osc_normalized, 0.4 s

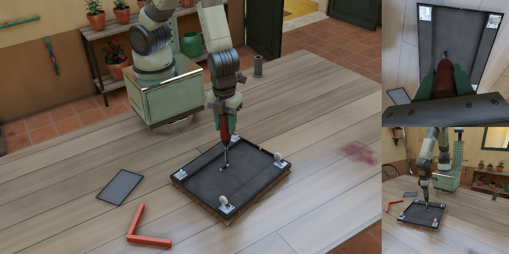R 399 26 187, 0 0 -100, 87 50 0, 35. Camera 1191 -469 869, -73 35 -58, 48 87 -9

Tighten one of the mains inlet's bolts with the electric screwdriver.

[-0.006, -0.002, -0.027, 0.000, 0.000, 0.000, 0.99]
